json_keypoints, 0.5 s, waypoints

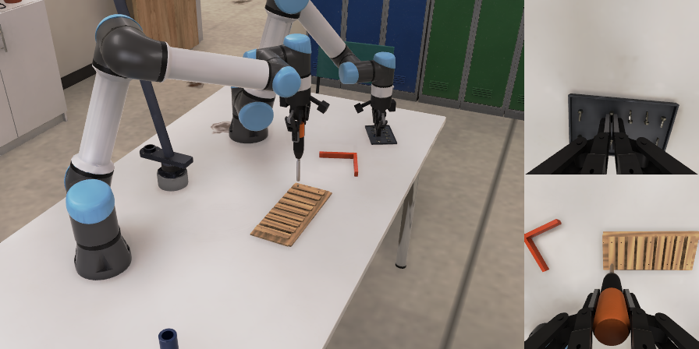R 392 134 216, 2 2 -100, -2 -100 -2, 33. L 513 608 28, 0 1 -100, -55 84 0, 2. Camera 1014 -1300 1013, -40 76 -52, 89 45 -2
{"right": {"points": [390.1, 131.9, 335.8, 392.8, 160.9, 216.3, 391.8, 107.7, 215.3]}, "left": {"points": [512.3, 607.4, 148.3, 506.5, 617.2, 28.3, 518.5, 598.8, 28.2]}}

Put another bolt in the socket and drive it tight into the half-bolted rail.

{"right": {"points": [423.6, 72.6, 326.9, 426.1, 142.5, 227.9, 425.2, 111.6, 212.1]}, "left": {"points": [508.0, 596.3, 169.4, 502.8, 599.6, 49.2, 514.6, 583.4, 49.9]}}
